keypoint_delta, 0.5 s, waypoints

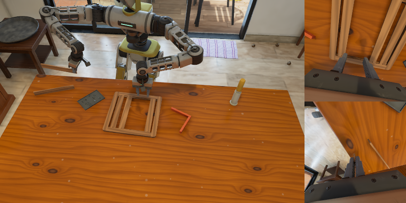R -503 1066 1154, -33 94 9, -24 1 -97, 5. L -55 1070 953, 0 100 0, -99 0 15, 48. Base. Camera 1171, 0 77 64, 100 0 0

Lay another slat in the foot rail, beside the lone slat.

R538502402559493556545501576 L503492505462482534457508521 B500500500
